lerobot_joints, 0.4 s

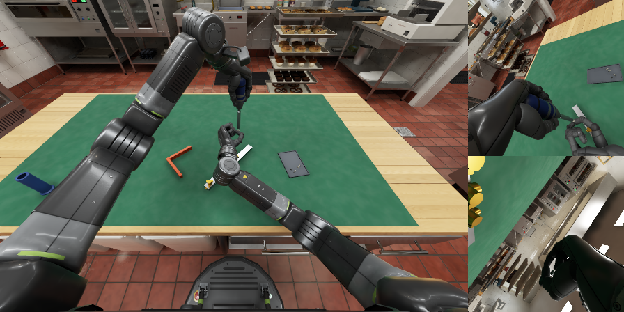R joints 38 3 -55 93 -48 -66 -20, 595 -21 177, 76 -64 -3, 64 76 0, 0, tips 18 41 106, 19 53 107, 7 44 66, -10 42 59, -22 41 54. L joints 83 7 -44 72 56 -90 4, 592 -16 313, 3 2 -100, -71 71 -1, 24, tips 20 -26 124, 24 -67 125, 7 -64 124, -10 -43 56, -22 -42 50. Torso joints 263. Base. Head 0 46. Camera 107 0 589, 65 0 -76, 0 -100 0
{"right_j1.pos": 38.4, "right_j2.pos": 3.3, "right_j3.pos": -55.5, "right_j4.pos": 92.6, "right_j5.pos": -48.3, "right_j6.pos": -65.6, "right_j7.pos": -19.9, "right_grip.pos": 0, "right_thumb_x.pos": 17.8, "right_thumb_y.pos": 40.7, "right_thumb_z.pos": 106.0, "right_index_x.pos": 19.0, "right_index_y.pos": 53.1, "right_index_z.pos": 107.3, "right_middle_x.pos": 6.5, "right_middle_y.pos": 44.0, "right_middle_z.pos": 66.3, "right_ring_x.pos": -9.9, "right_ring_y.pos": 41.6, "right_ring_z.pos": 58.6, "right_little_x.pos": -21.8, "right_little_y.pos": 40.6, "right_little_z.pos": 53.6, "left_j1.pos": 83.3, "left_j2.pos": 6.7, "left_j3.pos": -44.4, "left_j4.pos": 72.4, "left_j5.pos": 55.8, "left_j6.pos": -89.7, "left_j7.pos": 4.1, "left_grip.pos": 25, "left_thumb_x.pos": 20.5, "left_thumb_y.pos": -25.9, "left_thumb_z.pos": 124.4, "left_index_x.pos": 24.2, "left_index_y.pos": -66.8, "left_index_z.pos": 125.4, "left_middle_x.pos": 6.8, "left_middle_y.pos": -63.9, "left_middle_z.pos": 124.5, "left_ring_x.pos": -10.2, "left_ring_y.pos": -43.4, "left_ring_z.pos": 56.0, "left_little_x.pos": -22.2, "left_little_y.pos": -41.8, "left_little_z.pos": 50.4, "t1.pos": 262.9, "forward.pos": 0.0, "left.pos": 0.0, "turn_left.pos": 0.0, "pan.pos": 0.0, "tilt.pos": 45.7}

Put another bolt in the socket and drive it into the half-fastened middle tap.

{"right_j1.pos": 38.9, "right_j2.pos": 3.1, "right_j3.pos": -55.0, "right_j4.pos": 93.5, "right_j5.pos": -47.3, "right_j6.pos": -66.2, "right_j7.pos": -21.3, "right_grip.pos": 0, "right_thumb_x.pos": 17.9, "right_thumb_y.pos": 43.5, "right_thumb_z.pos": 104.2, "right_index_x.pos": 19.2, "right_index_y.pos": 51.1, "right_index_z.pos": 106.2, "right_middle_x.pos": 6.5, "right_middle_y.pos": 44.0, "right_middle_z.pos": 66.4, "right_ring_x.pos": -10.1, "right_ring_y.pos": 41.4, "right_ring_z.pos": 58.7, "right_little_x.pos": -20.8, "right_little_y.pos": 40.8, "right_little_z.pos": 53.2, "left_j1.pos": 83.4, "left_j2.pos": 6.7, "left_j3.pos": -44.4, "left_j4.pos": 72.4, "left_j5.pos": 55.8, "left_j6.pos": -89.8, "left_j7.pos": 4.2, "left_grip.pos": 10, "left_thumb_x.pos": 20.6, "left_thumb_y.pos": -59.9, "left_thumb_z.pos": 111.4, "left_index_x.pos": 20.9, "left_index_y.pos": -49.7, "left_index_z.pos": 120.2, "left_middle_x.pos": 5.7, "left_middle_y.pos": -48.9, "left_middle_z.pos": 117.2, "left_ring_x.pos": -10.7, "left_ring_y.pos": -42.8, "left_ring_z.pos": 55.6, "left_little_x.pos": -21.9, "left_little_y.pos": -41.8, "left_little_z.pos": 50.3, "t1.pos": 263.0, "forward.pos": 0.0, "left.pos": 0.0, "turn_left.pos": 0.0, "pan.pos": 0.0, "tilt.pos": 45.7}
